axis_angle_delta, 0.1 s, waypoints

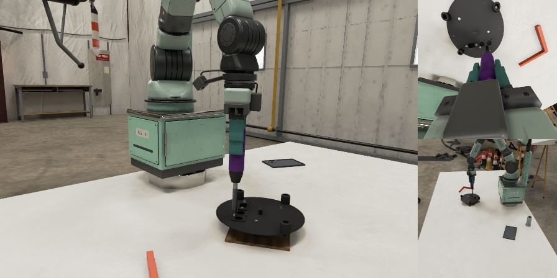R 373 -113 955, 0 -1 -100, 61 -80 1, 33. Camera 806 -572 1091, -74 65 -19, 66 75 2

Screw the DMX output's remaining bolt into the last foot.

position: 0.0 0.0 0.1; rotation: 0.72 0.15 0.68 0.4; gripper: 0.0
